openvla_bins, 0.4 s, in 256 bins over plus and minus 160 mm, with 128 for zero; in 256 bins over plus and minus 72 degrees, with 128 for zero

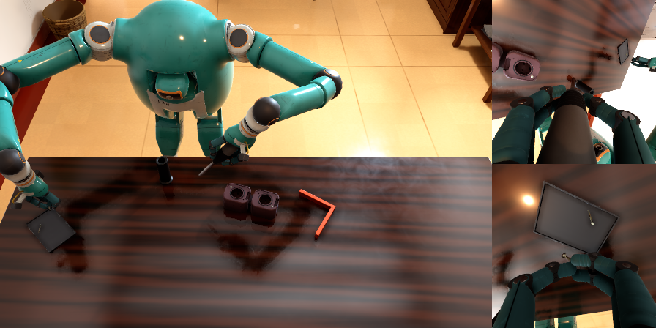R -619 131 1309, 9 58 81, -95 -19 24, 0, tips 0 -5 128, 12 4 130, -12 4 130. L -77 -21 1220, -55 49 67, -83 -27 -49, 24, tips 0 20 145, 12 -20 147, -12 -22 147. Base. Camera 1935, 1 -64 -77

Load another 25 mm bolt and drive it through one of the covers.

195 108 121 112 127 82 0 128 128 128 128 128 128 128 128 128 70 133 109 126 125 135 18 128 128 128 128 128 128 128 128 128 128 128 128
